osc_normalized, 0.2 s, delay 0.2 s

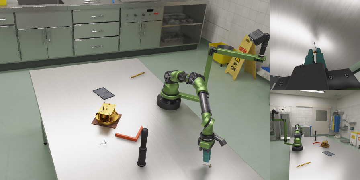R 507 343 49, 6 18 -98, -98 19 -2, 11. Camera 1715 333 1079, -82 -28 -50, -36 93 7

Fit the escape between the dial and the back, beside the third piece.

[0.006, 0.013, -0.063, 0.000, 0.000, 0.000, 0.76]
